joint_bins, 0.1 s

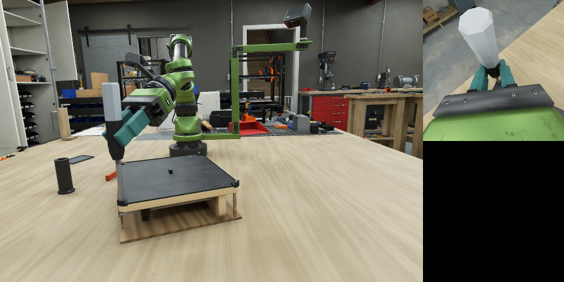R joints -6 40 0 74 -77 43 -105, 663 -46 215, 69 -48 -55, -57 -82 0, 28. Camera 1141 149 301, -98 -4 -20, -3 100 -3

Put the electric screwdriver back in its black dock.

128 128 128 128 128 128 128 1
